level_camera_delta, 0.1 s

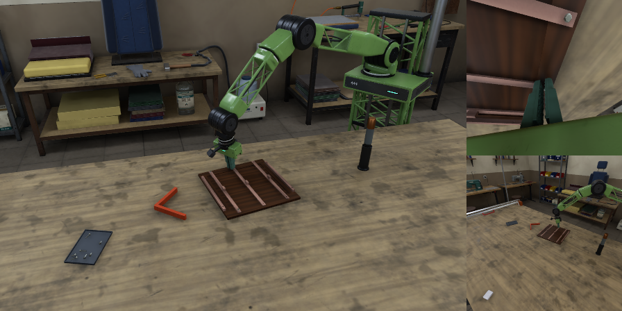R -13 864 1386, 12 98 15, -77 0 64, 6. Base. Camera 874, 0 50 87, 100 1 0

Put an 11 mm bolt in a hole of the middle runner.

R500499500500500500515 B500500500
